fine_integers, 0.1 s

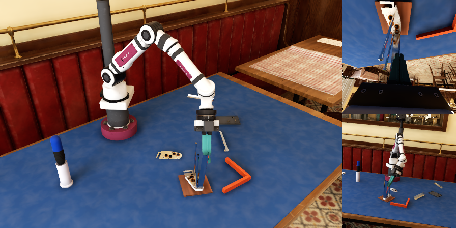R 403 -343 137, 5 -56 -83, 98 17 -6, 0. Camera 354 -1134 804, -8 85 -52, 100 9 0
40339,-34335,13665,16918,20572,-5843,0

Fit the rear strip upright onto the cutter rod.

40226,-34269,13570,16942,20483,-5623,50
